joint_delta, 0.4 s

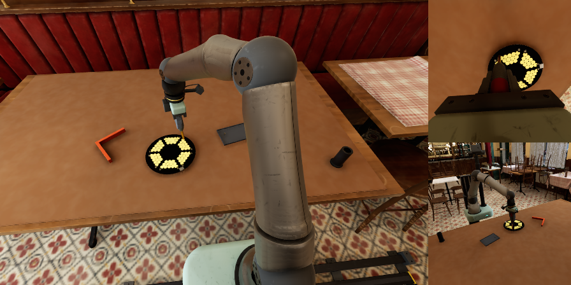R joints -3 35 27 89 -15 57 -70, 568 218 122, 3 6 -100, -97 -23 -4, 30. Torso joints 407. Base. Camera 7 140 654, 64 -7 -77, -12 -99 0

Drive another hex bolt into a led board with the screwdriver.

R505500503498506503494470 B500500500
